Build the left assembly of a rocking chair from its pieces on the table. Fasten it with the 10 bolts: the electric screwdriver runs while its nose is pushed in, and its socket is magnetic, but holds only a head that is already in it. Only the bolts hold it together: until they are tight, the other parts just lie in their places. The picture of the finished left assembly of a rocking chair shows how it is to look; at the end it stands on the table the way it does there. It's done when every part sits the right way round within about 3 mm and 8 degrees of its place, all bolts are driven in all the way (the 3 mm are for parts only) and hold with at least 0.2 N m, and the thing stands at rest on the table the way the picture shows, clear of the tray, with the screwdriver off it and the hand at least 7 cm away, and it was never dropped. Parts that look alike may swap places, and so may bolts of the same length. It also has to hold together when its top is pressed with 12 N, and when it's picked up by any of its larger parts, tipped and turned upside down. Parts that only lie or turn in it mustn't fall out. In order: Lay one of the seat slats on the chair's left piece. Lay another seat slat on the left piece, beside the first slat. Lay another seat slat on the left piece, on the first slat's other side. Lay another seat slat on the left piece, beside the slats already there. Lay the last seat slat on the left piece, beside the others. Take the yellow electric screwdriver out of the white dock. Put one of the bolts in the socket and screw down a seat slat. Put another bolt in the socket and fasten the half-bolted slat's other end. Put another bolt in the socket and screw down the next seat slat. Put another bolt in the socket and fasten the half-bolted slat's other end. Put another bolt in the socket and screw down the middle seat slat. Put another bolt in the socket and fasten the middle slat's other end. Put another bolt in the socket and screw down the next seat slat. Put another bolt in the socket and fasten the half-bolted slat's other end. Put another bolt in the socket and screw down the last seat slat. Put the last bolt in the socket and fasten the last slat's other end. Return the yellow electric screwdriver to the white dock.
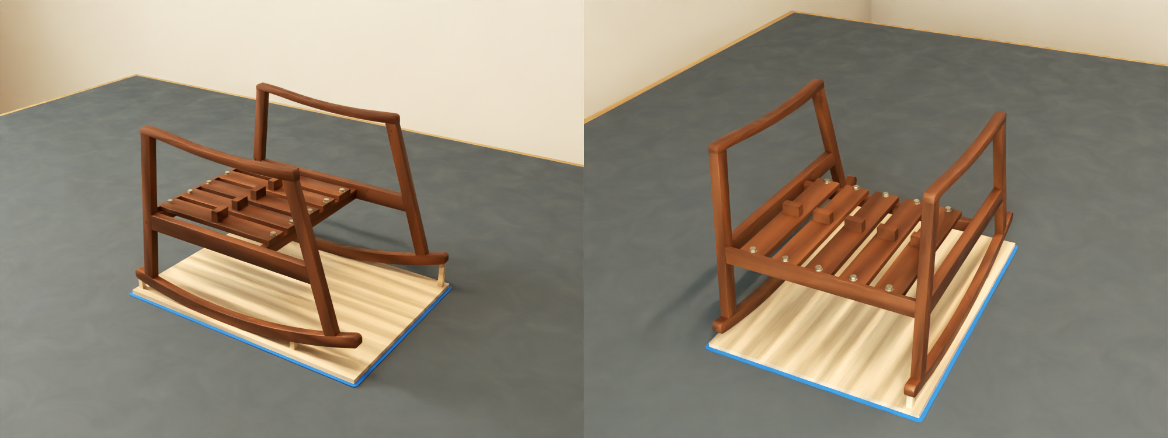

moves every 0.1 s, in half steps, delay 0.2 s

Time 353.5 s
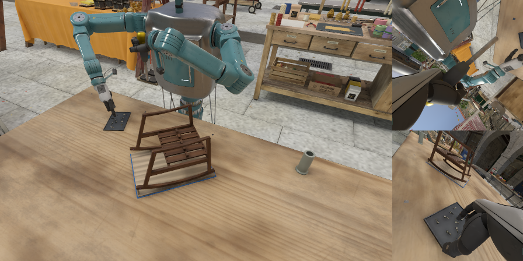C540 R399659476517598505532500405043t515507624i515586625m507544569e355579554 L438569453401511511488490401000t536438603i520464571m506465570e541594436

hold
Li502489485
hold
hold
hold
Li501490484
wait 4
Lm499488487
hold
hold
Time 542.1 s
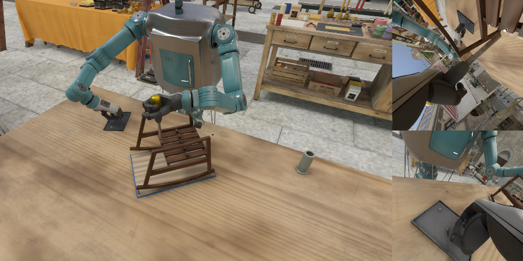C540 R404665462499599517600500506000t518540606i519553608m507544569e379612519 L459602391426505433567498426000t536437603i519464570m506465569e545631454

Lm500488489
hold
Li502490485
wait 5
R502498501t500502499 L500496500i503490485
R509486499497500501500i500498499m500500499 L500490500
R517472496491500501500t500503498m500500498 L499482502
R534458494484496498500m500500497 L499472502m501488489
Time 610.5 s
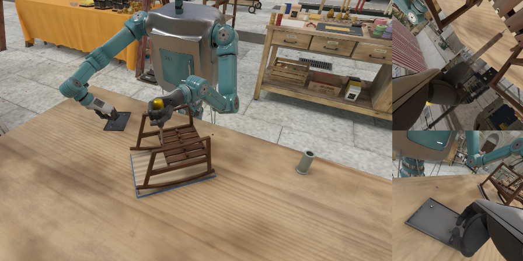C540 R400661457497598519599506485000t518536606i519558608m506544574e379611519 L472601379489503401599501489000t535437603i520464570m505465569e539640464

Li502490486
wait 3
L500502500
L500504500
L500504500e496506505
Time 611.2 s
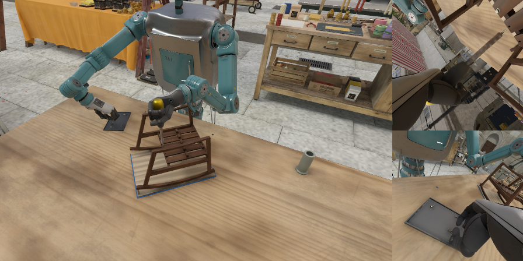C540 R400661457497598519599506485000t518536606i519558608m506544574e379611519 L472601379489503401599501489000t535437603i520464570m506465569e539640464

L500504500m500488490
L500504500
L500502500
L500502500
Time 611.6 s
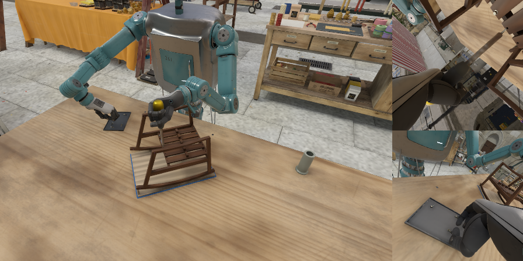C540 R400661457497598519599506485000t518536606i519558608m506544574e378611519 L472602379489503401599501489000t535437603i520464570m506465569e539641465

hold
L500502500
L501502503
L499504502
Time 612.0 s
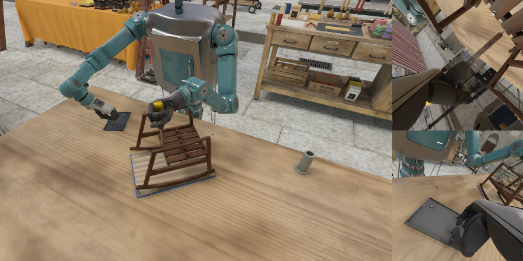C540 R400661457497598519599506485000t518536606i519558608m506544574e378611519 L472603378489503401599501489000t535437603i520464570m506465569e539641465

L500502500
L500504500m499489489
L500504500
hold
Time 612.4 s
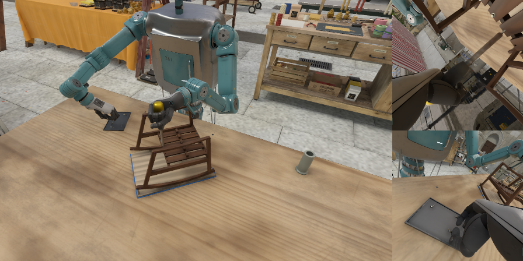C540 R400661457497598519599506485000t518536606i519558608m506544574e378611519 L472604379489503401599501489000t535437603i520464570m505465569e539642466

L500502500
L500504500
L500504500
Lm501488490
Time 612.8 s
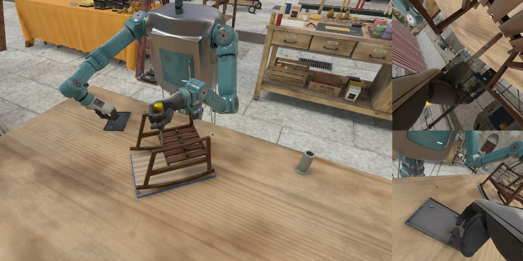C540 R400661457497598519599506485000t518536606i519558608m506544574e378611519 L472604379489503401599501489000t535437603i520464570m505465569e539642466

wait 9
L500502500m500489489
L500504500
L500506500
L500508500
L500508500
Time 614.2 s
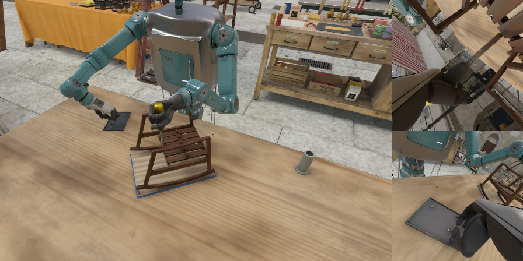C540 R400661458497598518599506485000t518536606i519558608m506544574e378611519 L472605379489504401599501489000t535437603i520464570m505465569e540642466

L500508500
L500508500
hold
L498508499
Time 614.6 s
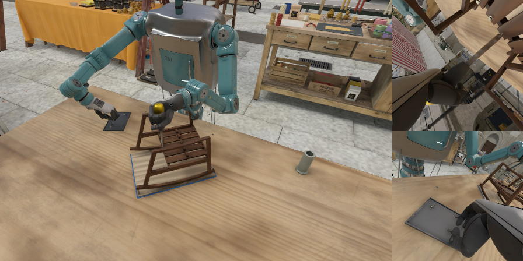C540 R400661458497598518599506485000t518536606i519558608m506544574e378611519 L472605379489504401599501489000t535437603i520464570m505465568e540642466

L498510499
hold
hold
hold
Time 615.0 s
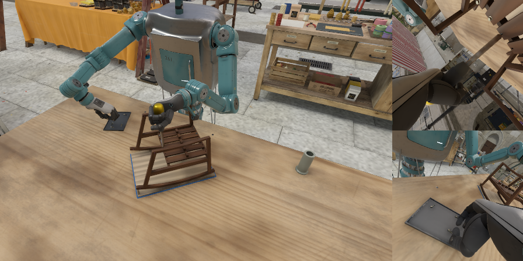C540 R400661458497598518599506485000t518536606i519558608m506544574e378611519 L472605379489504401599501489000t535437603i520464570m505465568e540642466

Lm501488490
hold
Le560476477
hold
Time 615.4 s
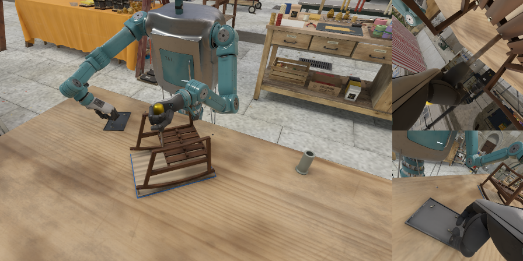C540 R400661458497598518599506485000t518536606i519558608m506544574e378611519 L472605379489504401599501489000t535437603i520464570m506465569e540642466

R501502498 L502508501
R498506499
R498510499500498500500
R503512499 L500508500
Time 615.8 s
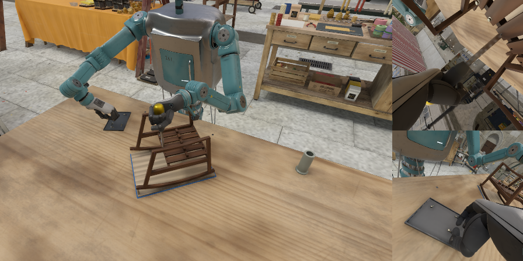C540 R400661457497598518599506485000t518536606i519558608m506544574e379611518 L472606379490504401599501490000t535437603i520464570m506465569e547639463

R503512499
R500510500
R500510500498500499500 L498510499
R501512498
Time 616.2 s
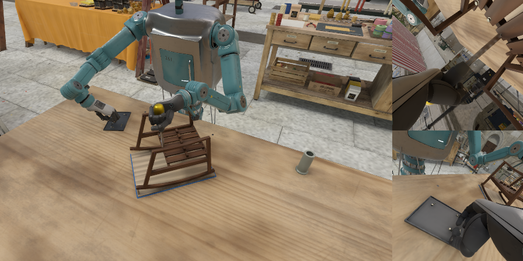C540 R400663457497598518599506486000t518536606i519558608m506544574e379612518 L472606379489504401599501489000t535437603i520464570m506465569e547639463

R501512498
R501512498
R500512500
R500512500
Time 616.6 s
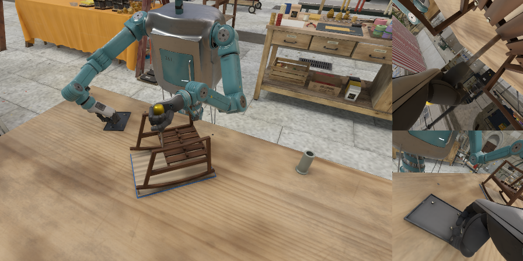C540 R400666457497598518599505486000t518536606i519558608m506544574e380613518 L472606379489504401599501489000t535437603i520464570m506465569e547639463

R498510499 Lm500489489
R499510497
R501510498 L499508502
R501508498
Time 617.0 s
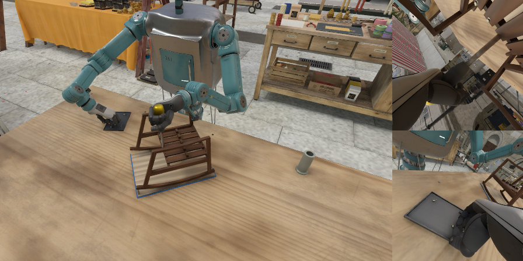C540 R400668457497598518599505486000t518536606i519558608m506544574e381613518 L472606379489504401599501489000t535437603i520464570m505465569e547639463

R500506500
R500506500
R500508500 L498508499
R500500500
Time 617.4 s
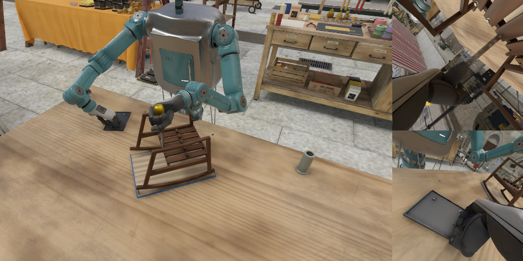C540 R400669457497598517599505486000t518536606i519558607m506544574e381614518 L472606379489504401599501489000t535437603i520464570m505465568e547639463

Ri499501501 Lm500488490
Ri499501501
hold
hold
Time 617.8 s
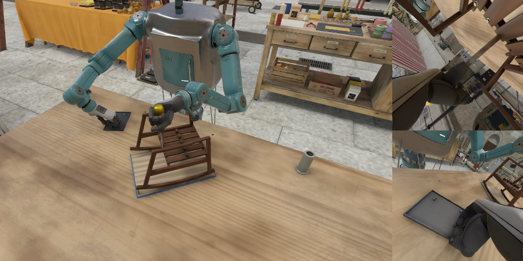C540 R400669457497598518599505486001t518535606i518558607m506544574e381614518 L472606379489504401599501489000t535437603i520464570m505465569e547639463

hold
L500508500
R498504499
Ri500499500 L500508500
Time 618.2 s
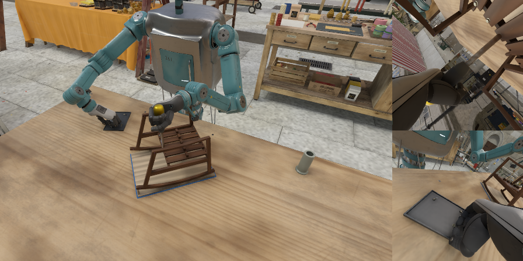C540 R400669457497598518599505486001t518535606i518559608m506544574e381614518 L472606379490504401599501490000t535437603i520464570m505465569e547639463

R498506499t500503499i500497499m500500499
Rt501505498i501496498m501500497 L498510499
Ri501496498
Rt500504498m500500497
